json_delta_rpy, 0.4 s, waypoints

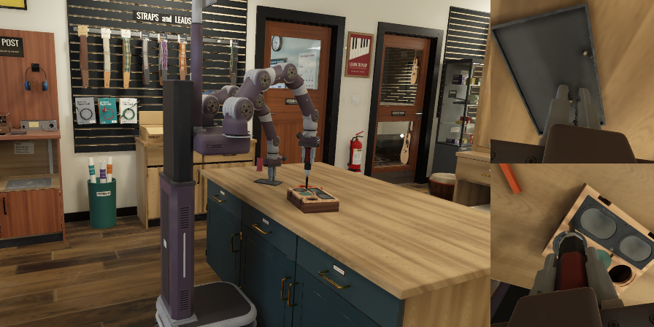R 499 -93 202, 0 0 -100, 53 -84 0, 32. L 510 282 26, 0 0 -100, 98 19 0, 11. Base. Camera -626 -1690 554, 43 88 -19, 90 -43 3

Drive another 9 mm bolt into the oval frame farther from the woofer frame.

{"right": {"position": {"x": -0.2, "y": 0.0, "z": -3.2}, "rotation": {"roll": 0.1, "pitch": -0.1, "yaw": 0.0}, "grip": 0.00}, "left": {"position": {"x": 0.8, "y": 0.5, "z": 3.2}, "rotation": {"roll": 0.1, "pitch": 0.0, "yaw": 0.0}}, "base": {"forward": 0.1, "left": -0.2, "turn_left": 0.0}}
